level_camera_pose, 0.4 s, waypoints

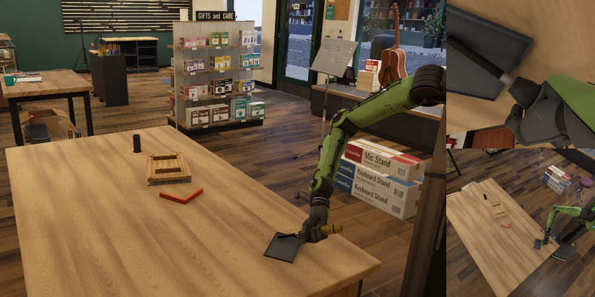R 272 679 1051, -51 -11 -85, 27 92 -28, 0, tips 35 65 102, 20 39 66, 6 38 66, -10 36 59. Base. Camera 750, 0 34 94, 100 -1 0
R568670513449489415527592472000t500500500i500500500m500500500r500500500 B500500500

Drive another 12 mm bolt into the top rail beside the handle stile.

R569669513450491414528592474000t500501499i501508491m499508494r499508494
